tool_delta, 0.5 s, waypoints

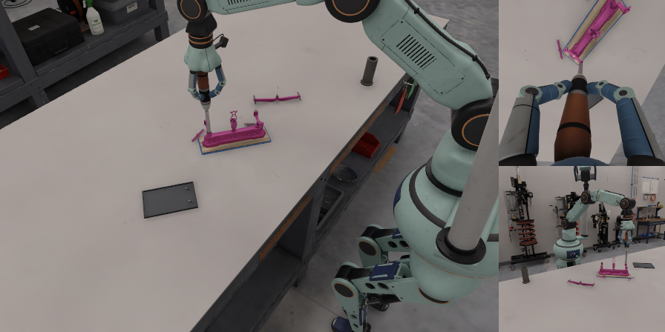R -124 610 854, -2 100 -1, 43 0 -90, 22, tips 0 -25 145, 15 7 144, -15 7 144. Base. Camera 836, 0 73 69, 100 1 0

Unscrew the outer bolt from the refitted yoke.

R496498494502500583486t498530484i483487488m526475474
